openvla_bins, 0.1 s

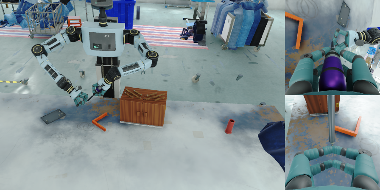R -410 63 1666, 71 68 21, -27 53 -80, 0, tips 19 -5 108, 19 4 108, -19 5 108, -19 -5 108. L -318 -22 1583, -64 52 57, -68 -72 -11, 9, tips 18 12 129, 19 -12 130, -19 -6 129, -19 6 130. Base. Camera 1832, 5 -83 -56

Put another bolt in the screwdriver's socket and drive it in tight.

128 128 128 128 128 128 0 128 128 128 128 128 128 128 128 128 128 128 128 128 128 128 128 128 128 0 128 128 128 128 128 128 128 128 128 128 128 129 128 128 128
